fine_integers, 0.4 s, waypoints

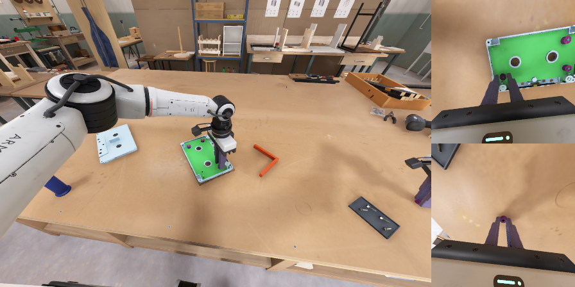R 480 -690 18, -9 -33 -94, 97 -26 0, 18. L 534 43 42, 1 1 -100, 82 57 1, 23. Base. Camera 152 11 514, 72 9 -68, 13 -99 0
47989,-69035,1816,23045,17654,-4059,1785,53378,4302,4238,14564,27802,115,2326,0,0,0

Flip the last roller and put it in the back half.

47992,-69020,3139,23036,17650,-4050,1295,53360,4297,4206,14554,27799,106,2326,0,2,2
